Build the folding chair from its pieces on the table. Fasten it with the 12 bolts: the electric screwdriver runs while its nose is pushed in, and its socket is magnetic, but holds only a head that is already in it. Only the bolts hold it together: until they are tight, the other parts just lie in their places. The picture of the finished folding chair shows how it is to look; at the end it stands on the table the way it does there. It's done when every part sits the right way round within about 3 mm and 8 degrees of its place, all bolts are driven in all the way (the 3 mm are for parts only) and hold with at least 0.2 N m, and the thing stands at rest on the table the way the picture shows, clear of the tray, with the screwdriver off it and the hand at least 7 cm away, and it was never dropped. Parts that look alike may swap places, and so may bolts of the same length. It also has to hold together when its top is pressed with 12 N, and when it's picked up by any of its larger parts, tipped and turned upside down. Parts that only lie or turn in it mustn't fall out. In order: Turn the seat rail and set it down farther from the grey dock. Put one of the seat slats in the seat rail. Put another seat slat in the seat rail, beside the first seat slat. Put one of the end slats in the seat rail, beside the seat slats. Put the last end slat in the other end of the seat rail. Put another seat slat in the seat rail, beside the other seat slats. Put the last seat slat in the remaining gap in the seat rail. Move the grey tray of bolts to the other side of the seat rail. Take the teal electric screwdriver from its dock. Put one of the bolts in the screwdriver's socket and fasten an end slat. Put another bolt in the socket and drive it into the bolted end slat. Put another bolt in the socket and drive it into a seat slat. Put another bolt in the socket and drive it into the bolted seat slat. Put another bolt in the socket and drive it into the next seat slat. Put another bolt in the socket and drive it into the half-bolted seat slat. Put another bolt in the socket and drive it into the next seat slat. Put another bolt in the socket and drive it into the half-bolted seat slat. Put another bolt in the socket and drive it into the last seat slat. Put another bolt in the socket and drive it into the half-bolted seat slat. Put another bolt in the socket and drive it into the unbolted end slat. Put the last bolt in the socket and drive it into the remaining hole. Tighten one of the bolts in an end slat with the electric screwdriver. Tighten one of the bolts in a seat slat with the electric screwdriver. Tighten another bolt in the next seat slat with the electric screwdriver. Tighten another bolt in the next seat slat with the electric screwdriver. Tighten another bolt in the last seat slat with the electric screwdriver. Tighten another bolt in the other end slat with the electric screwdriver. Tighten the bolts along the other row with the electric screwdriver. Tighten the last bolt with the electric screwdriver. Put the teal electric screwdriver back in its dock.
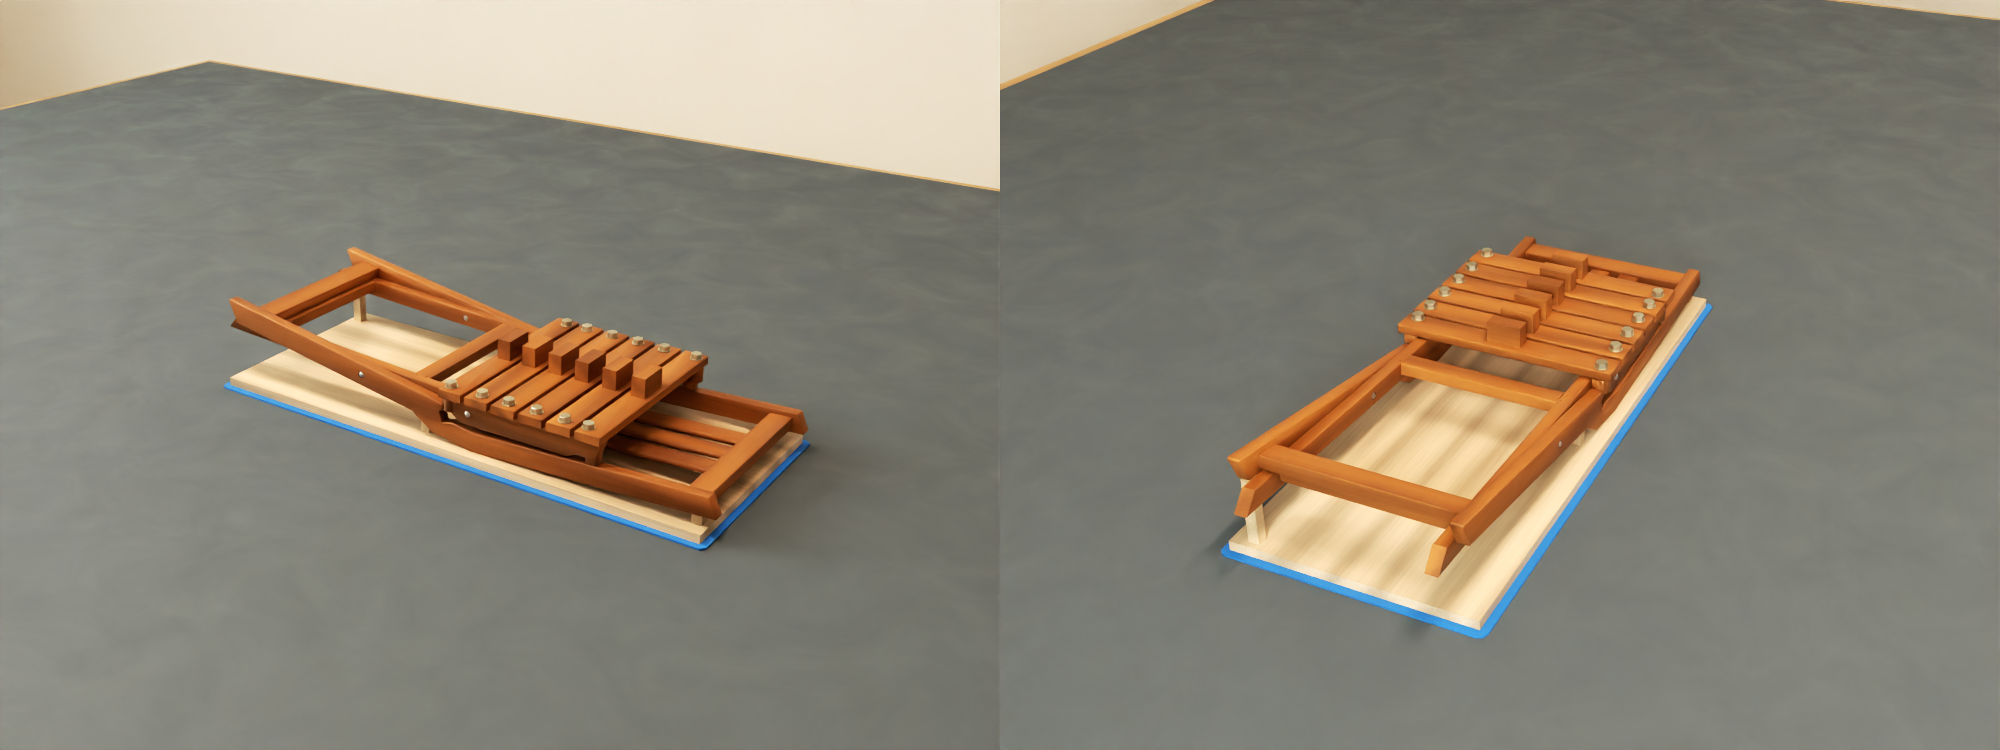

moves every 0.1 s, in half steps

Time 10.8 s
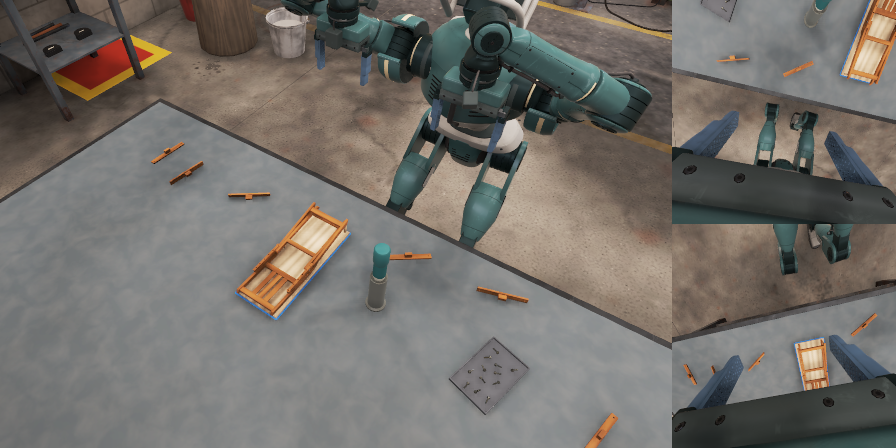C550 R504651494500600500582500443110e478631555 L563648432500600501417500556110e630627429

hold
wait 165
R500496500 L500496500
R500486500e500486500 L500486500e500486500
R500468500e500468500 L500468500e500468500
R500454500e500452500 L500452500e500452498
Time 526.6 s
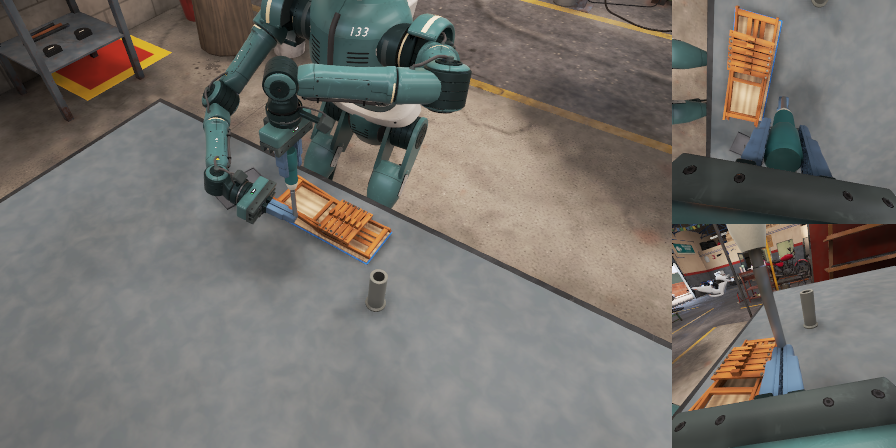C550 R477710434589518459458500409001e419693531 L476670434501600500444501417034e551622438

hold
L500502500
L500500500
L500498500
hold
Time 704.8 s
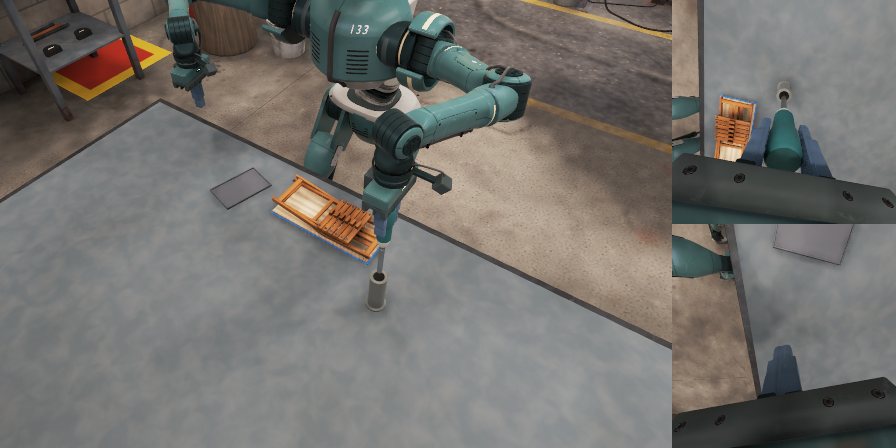C550 R406694525500600500458500409000e391643599 L523668391500600500444501417034e580628438

L500538500
L500542500
L500544500
L500548500
L500552500
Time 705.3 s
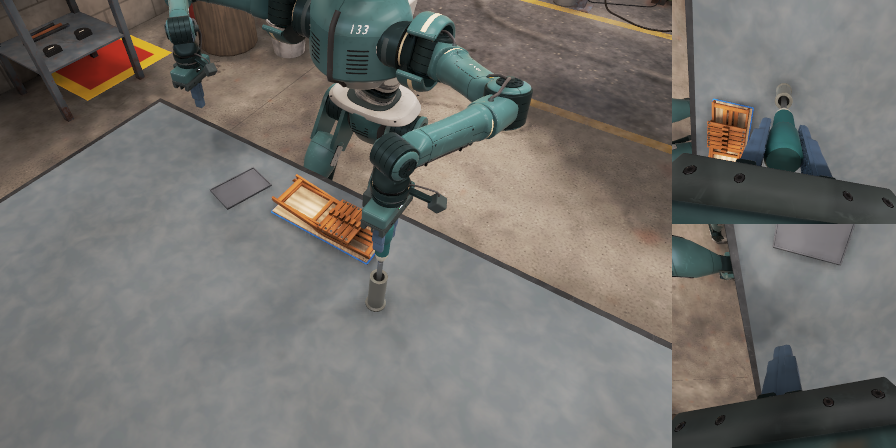C550 R406694525500600500458500409000e391643599 L523680391500600500444501417034e582632437

L502554500
L500552500
L500548502
L500542502
L500532500
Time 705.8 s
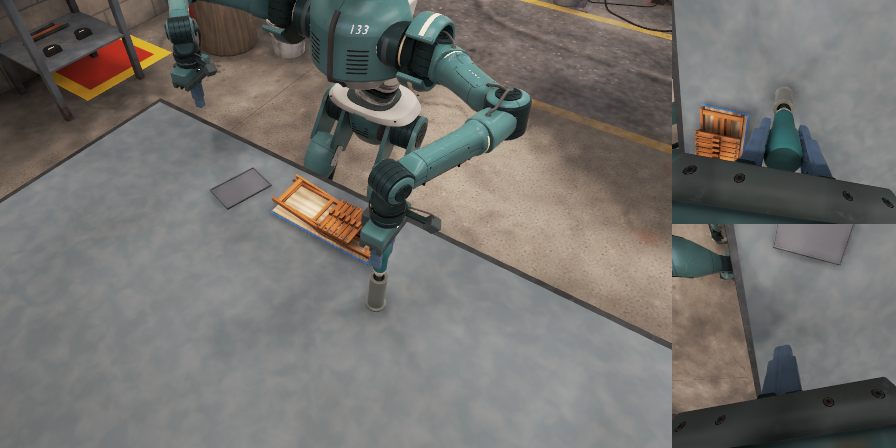C550 R406694525500600500458500409000e391643599 L524693391501600500444501417034e583637437

L500524500
L500516500
L500510500
L500506500
hold
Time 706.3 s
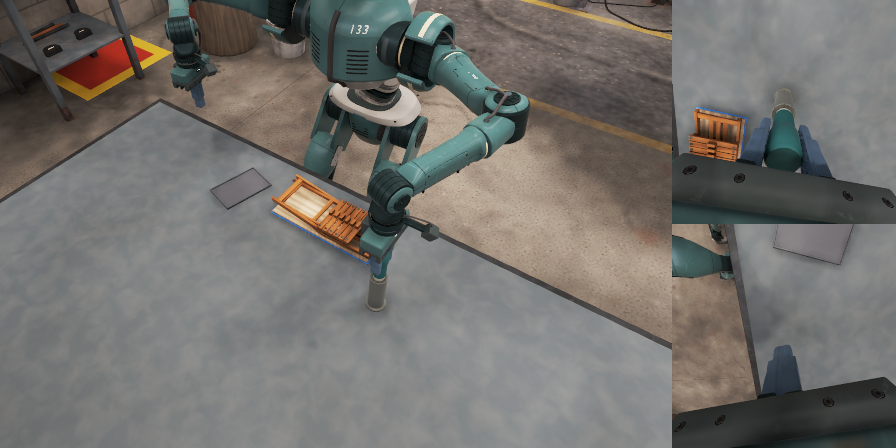C550 R406694525500600500458500409000e391643599 L524698391501600501444501417034e583639436

hold
hold
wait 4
L500500500500500500526
hold
hold
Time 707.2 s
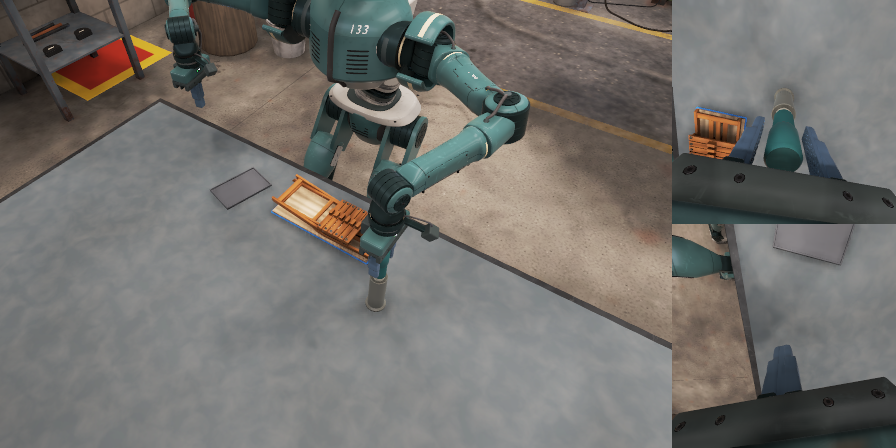C550 R406694525500600500458500409000e391643599 L524698391501600501444501417053e583639436

L500502500
hold
hold
L500498500
L500490500
L500480500e500486502
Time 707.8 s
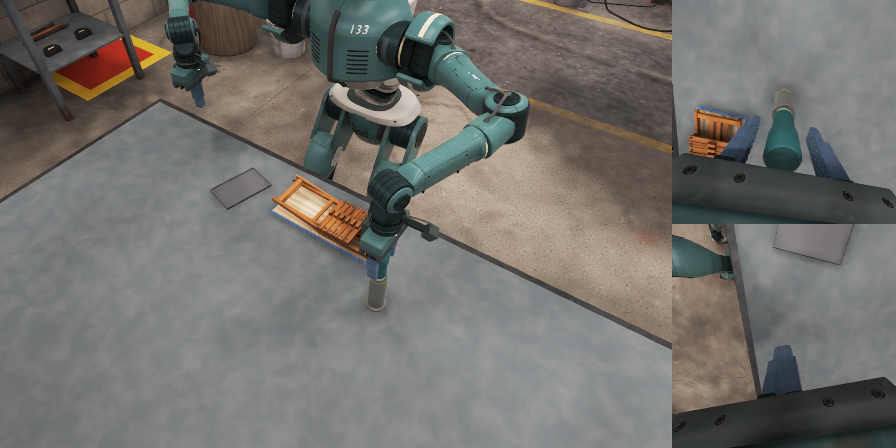C550 R406694525500600500458500409000e391643599 L524697391501600501444501417060e583639436

L500466500
L500454500
L500440500
L500432500
L500436500
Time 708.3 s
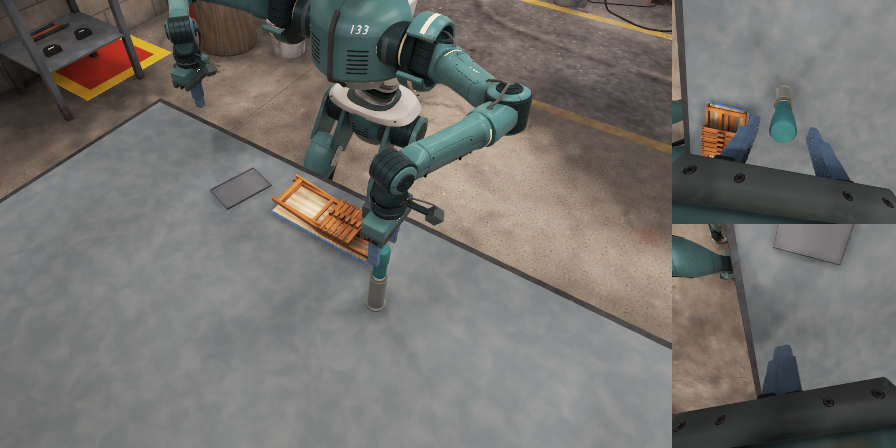C550 R406694525500600500458500409000e391643599 L524685391500600501444501417060e582634437

L500448500
L500464500
L500476500
hold
L500496500
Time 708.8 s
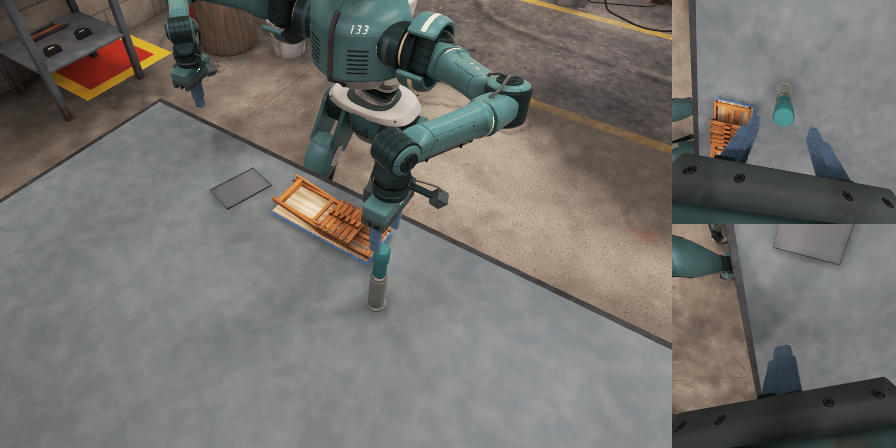C550 R406694525500600500458500409000e391643599 L524676391500600501444501417060e581631437

hold
hold
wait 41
R500500500500500500540
R500500500500500500540
R500500500500500500540
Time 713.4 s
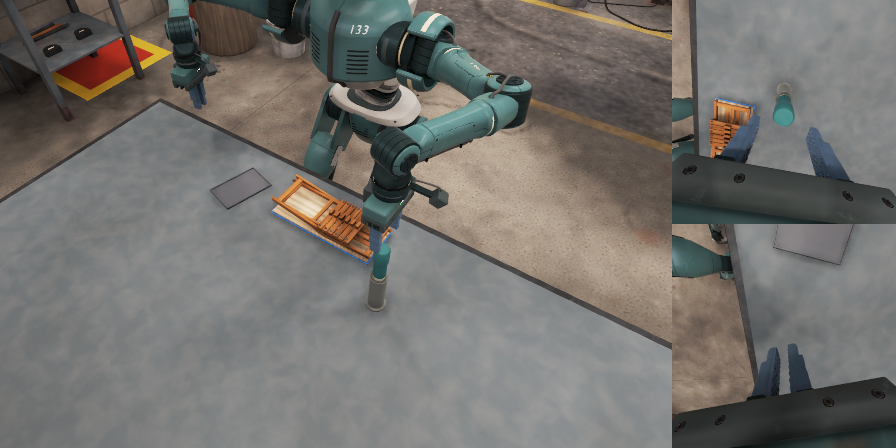C550 R406694525500600500458500409017e391643599 L524676391500600501444501417060e581631437

R500500500500500500540
R500500500500500500539
hold
hold
hold
